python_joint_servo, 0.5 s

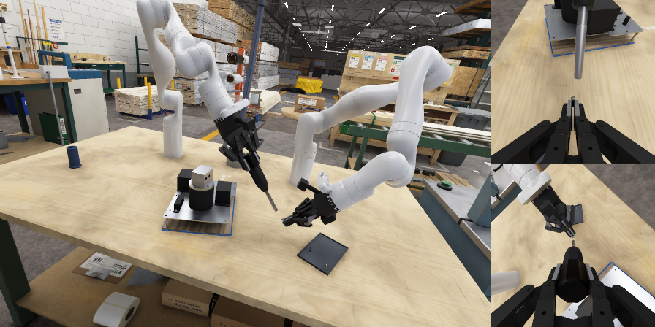R joints 23 39 -28 80 -13 41 21, 467 178 234, -1 58 -82, 81 -47 -35, 34. L joints -51 55 -36 102 -15 49 123, 472 330 71, 0 -71 -71, -100 -3 3, 2. Camera 1110 328 501, -89 -22 -39, -28 95 10
right.servo_j([0.393, 0.680, -0.496, 1.403, -0.235, 0.712, 0.371])
right.gripper.move(0.034)
left.servo_j([-0.883, 0.966, -0.629, 1.781, -0.270, 0.863, 2.146])
left.gripper.move(0.002)

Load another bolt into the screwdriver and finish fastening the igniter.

right.servo_j([0.390, 0.679, -0.499, 1.404, -0.238, 0.711, 0.374])
right.gripper.move(0.024)
left.servo_j([-0.895, 0.950, -0.667, 1.801, -0.280, 0.864, 2.167])
left.gripper.move(0.000)
